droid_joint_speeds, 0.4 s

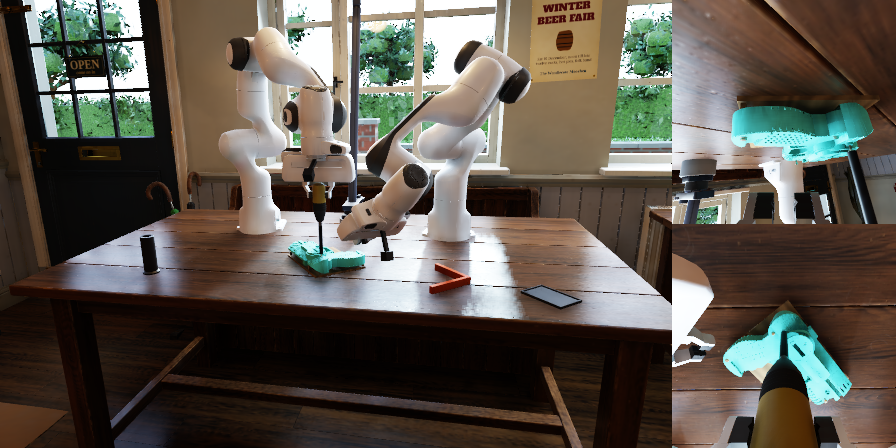R joints 43 8 -3 124 1 48 40, 486 -4 233, 0 0 -100, -1 -100 0, 36. L joints -38 40 56 130 11 45 51, 480 113 102, -44 -54 -72, 71 -70 9, 12. Camera 1712 312 474, -95 -21 -25, -21 98 -2

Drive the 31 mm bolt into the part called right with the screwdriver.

[0.00, 0.00, 0.00, 0.00, 0.00, 0.00, 0.00, 0.67, 0.00, 0.00, 0.00, 0.00, 0.00, 0.00, 0.00, 0.85]
